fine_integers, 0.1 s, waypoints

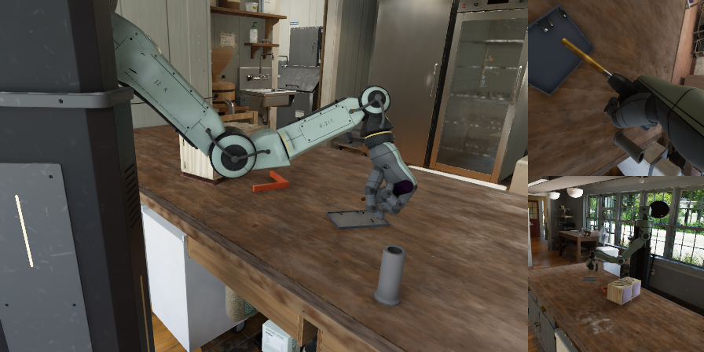R 93 -591 85, -47 44 -77, -9 -89 -45, 0, tips 44 76 123, 27 50 77, 7 49 77, -13 45 71. Base. Camera -622 -312 425, 95 -3 -32, -3 -100 2
9343,-59148,8491,-25765,-460,6764,0,4421,7604,12345,2720,4959,7743,693,4853,7734,-1269,4544,7077,0,0,0

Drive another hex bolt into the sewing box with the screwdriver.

6254,-59693,5050,-25318,990,5569,0,4320,7916,12100,2813,5650,6961,657,5340,7230,-1367,4744,6877,-1,4,0
